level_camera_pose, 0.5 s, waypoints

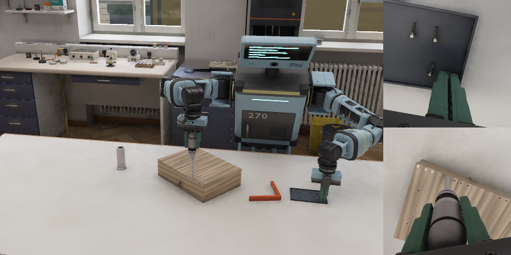R 8 652 1469, 0 100 0, -97 0 25, 33. L 546 868 1428, -2 100 -6, 97 0 -25, 2. Base. Camera 1643, 0 37 93, 100 -1 0
R502663617500600500403500525033 L636717607498600494597500475002 B500500500

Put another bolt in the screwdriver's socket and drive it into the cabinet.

R502664617500600500403500524000 L629709608481598499598519493000
